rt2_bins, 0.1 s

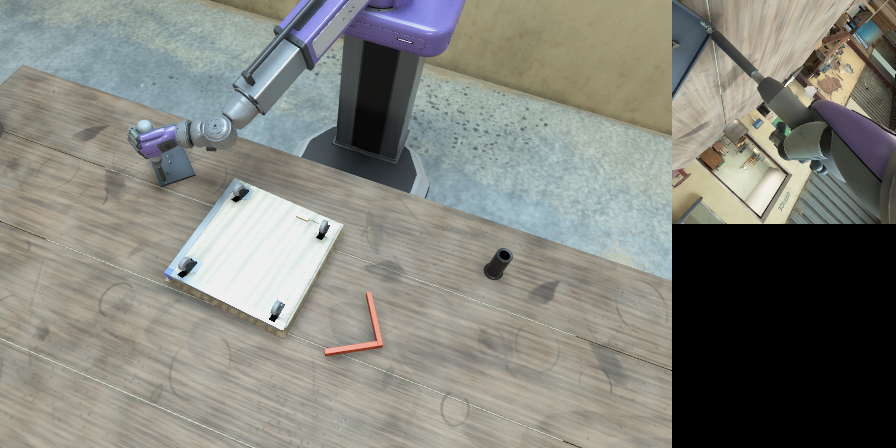R 642 -427 168, -28 -96 -4, 94 -27 -19, 0, tips 35 65 102, 19 32 74, 6 29 74, -9 26 69, -20 27 70. Base. Camera 1275 283 1107, -51 -14 -85, -35 94 5

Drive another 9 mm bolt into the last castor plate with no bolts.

0 128 128 128 128 128 128 254 128 128 128 128 128 128 128 128 128 128 128 128 128 128 128 128 128 128
